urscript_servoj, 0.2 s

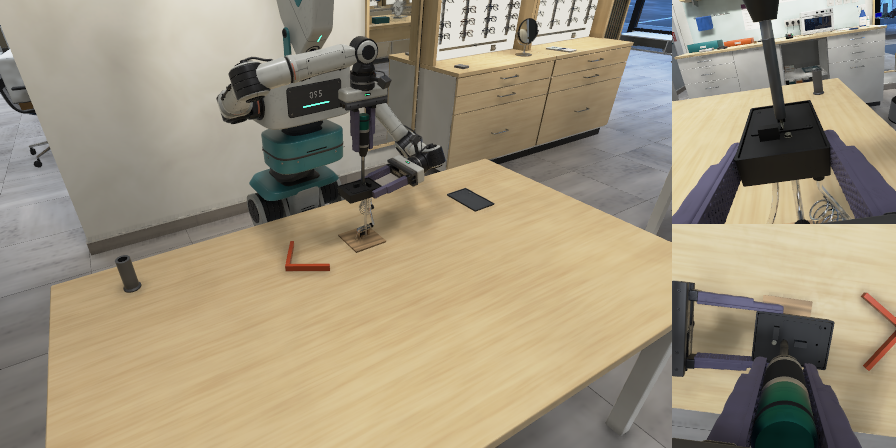R joints 115 13 -88 88 -65 98 82, 409 -7 324, -1 0 -100, -9 -100 0, 34. L joints 22 31 -25 101 -69 70 -68, 413 14 183, -7 -98 -17, -100 8 0, 75. Torso joints 336. Base. Camera 1342 -708 784, -71 46 -53, 56 83 -3
servoj([2.0157, 0.2309, -1.5396, 1.5364, -1.1260, 1.7124, 1.4308]) # right
rq_move(187) # right
servoj([0.3923, 0.5464, -0.4433, 1.7551, -1.1956, 1.2286, -1.1907]) # left
rq_move(106) # left
set_torso([0.336])
set_base([0.000, 0.000, 0.0000])

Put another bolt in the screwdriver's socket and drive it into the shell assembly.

servoj([2.0148, 0.2267, -1.5436, 1.5263, -1.1311, 1.7161, 1.4248]) # right
rq_move(207) # right
servoj([0.3865, 0.5448, -0.4433, 1.7508, -1.1977, 1.2312, -1.2049]) # left
rq_move(125) # left
